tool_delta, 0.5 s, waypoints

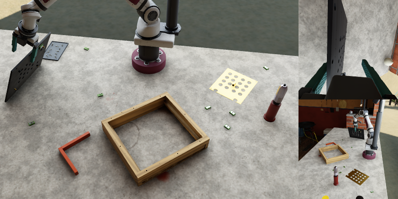R -527 779 980, -43 89 14, -85 -45 28, 73. Camera 966, 0 73 68, 100 0 0

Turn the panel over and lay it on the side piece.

R499498502504500502458
